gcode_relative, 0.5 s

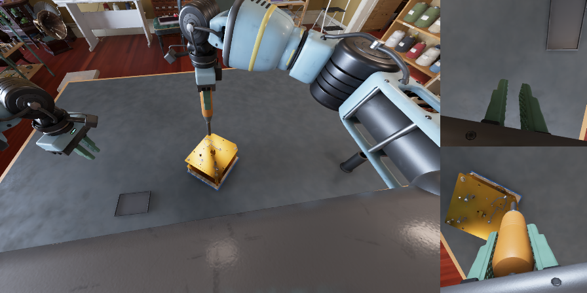R 570 -31 262, -1 1 -100, 100 -3 -1, 36. L 489 347 172, 0 0 -100, -96 27 0, 17. Camera 161 -11 590, 57 -9 -82, -15 -99 0

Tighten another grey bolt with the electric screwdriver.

T1 G91 G1 X-1.0 Y1.4 Z-1.5 A0.0 B0.0 C0.0 S26.7
